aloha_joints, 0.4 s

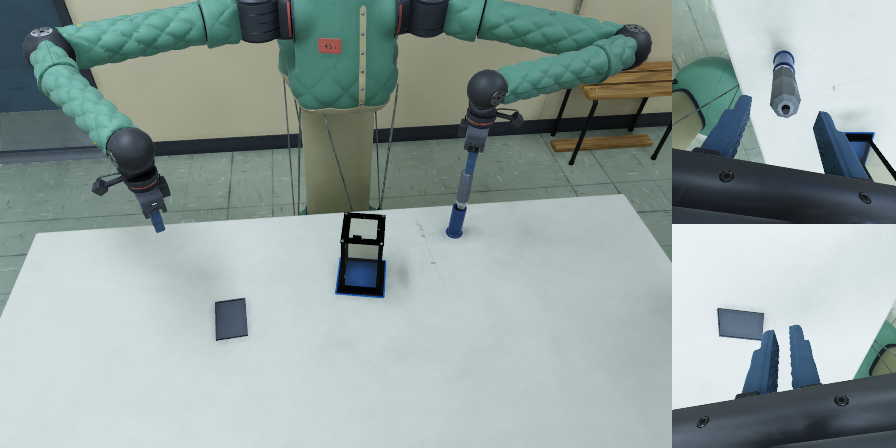R joints 94 74 -93 112 91 -90 102, 682 -477 272, 0 0 -100, -90 -43 0, 12. L joints 81 69 -79 138 -91 95 -46, 523 289 266, 1 2 -100, 91 -41 0, 59. Torso joints 684. Base. Camera 1534 -140 1114, -69 5 -72, 8 100 -1
[1.408, 1.208, -1.379, 2.405, -1.590, 1.653, -0.799, 0.54, 1.640, 1.289, -1.627, 1.948, 1.586, -1.567, 1.786, 0.11, 0.684, 0.000, 0.000, 0.000]

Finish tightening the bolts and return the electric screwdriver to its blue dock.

done
